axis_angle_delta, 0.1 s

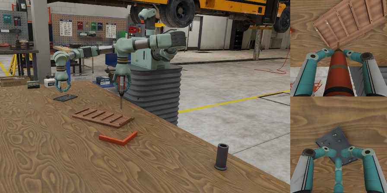R 614 -204 49, 0 2 -100, -52 -85 -2, 13, tips 0 -15 132, 13 7 132, -13 7 132. L 438 340 169, 1 -2 -100, 50 -87 2, 26, tips 0 21 145, 18 -10 145, -18 -11 145. Base. Camera 1074 1505 502, -54 -80 -27, -83 55 4

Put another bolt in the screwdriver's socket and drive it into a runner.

right position: 0.6 -0.3 -0.5; rotation: -0.42 -0.10 -0.90 3.3; gripper: 1.3; thumb: 0.0 0.0 0.0; index: -0.1 0.1 0.0; middle: 0.0 0.1 0.0
left position: 0.0 0.3 -1.0; rotation: 0.95 -0.09 0.30 0.6; gripper: 1.1; thumb: -0.1 -2.7 -1.6; index: -3.6 1.9 -2.9; middle: 3.9 1.7 -3.2
base: 0.0 0.0 0.0
